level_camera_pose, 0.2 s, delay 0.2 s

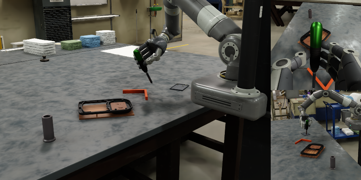R 32 345 1590, -60 52 -61, -71 1 71, 24, tips 0 -26 176, 30 21 178, 0 21 178, -30 21 178. Base. Camera 542, 0 30 95, 100 1 0
R508586647440552439429501571024t500500500i500500500m500500500r500500500 B500500500

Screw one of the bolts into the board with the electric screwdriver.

R495584637425534444440501580009t500522492i500487495m500488495r500488496
